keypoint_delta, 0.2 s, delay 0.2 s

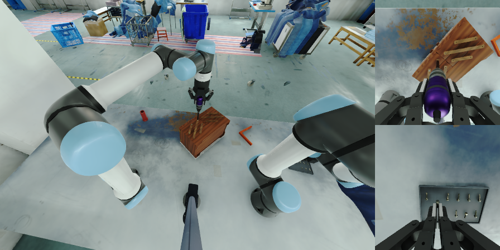R 739 805 318, 0 100 0, 98 0 -22, 2. L 69 485 534, -1 100 -1, 99 1 -14, 36. Camera 856, 0 80 60, 100 0 0

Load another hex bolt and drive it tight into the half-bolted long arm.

R500500500505500499496500501 L501502500491500501510500498
